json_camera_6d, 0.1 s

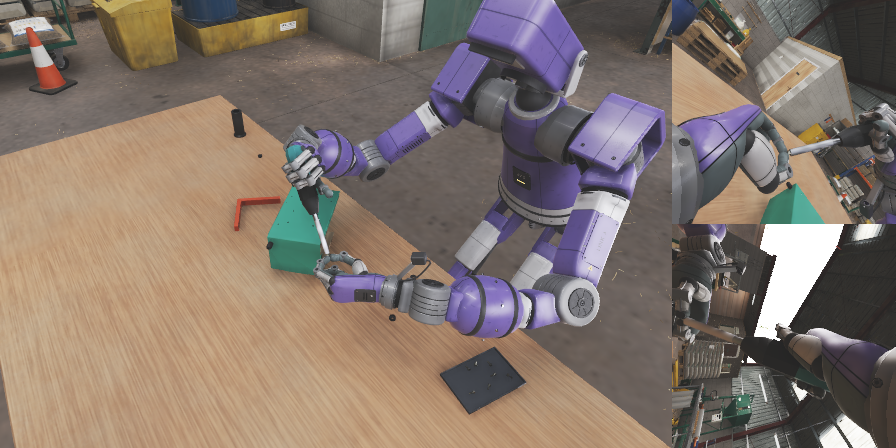R -93 -65 825, -50 61 -62, 71 -12 -69, 0, tips 63 97 79, 21 43 89, 5 35 82, -11 28 68. L -20 67 890, -52 -51 68, 85 -34 40, 0, tips 18 -38 106, 19 -51 108, 6 -44 68, -10 -41 61. Base. Camera 845, 0 -76 -65
{"right": {"position": [-0.093, -0.065, 0.825], "rotation": [0.495, 0.786, 0.370, 0.710, -0.120, -0.694], "gripper": 0.000, "thumb": [0.063, 0.097, 0.079], "index": [0.021, 0.043, 0.089], "middle": [0.005, 0.035, 0.082], "ring": [-0.011, 0.028, 0.068]}, "left": {"position": [-0.020, 0.067, 0.890], "rotation": [-0.030, -0.791, -0.611, 0.853, -0.339, 0.397], "gripper": 0.000, "thumb": [0.018, -0.038, 0.106], "index": [0.019, -0.051, 0.108], "middle": [0.006, -0.044, 0.068], "ring": [-0.010, -0.041, 0.061]}, "base": [0.000, 0.000, 0.000]}

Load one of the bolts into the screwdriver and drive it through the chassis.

{"right": {"position": [-0.092, -0.065, 0.824], "rotation": [0.497, 0.784, 0.373, 0.709, -0.119, -0.695], "gripper": 0.000, "thumb": [0.064, 0.095, 0.080], "index": [0.021, 0.041, 0.081], "middle": [0.005, 0.035, 0.074], "ring": [-0.011, 0.031, 0.062]}, "left": {"position": [-0.020, 0.066, 0.890], "rotation": [-0.029, -0.791, -0.611, 0.853, -0.338, 0.397], "gripper": 0.000, "thumb": [0.018, -0.040, 0.105], "index": [0.019, -0.050, 0.106], "middle": [0.006, -0.044, 0.068], "ring": [-0.010, -0.041, 0.061]}, "base": [0.000, 0.000, 0.000]}
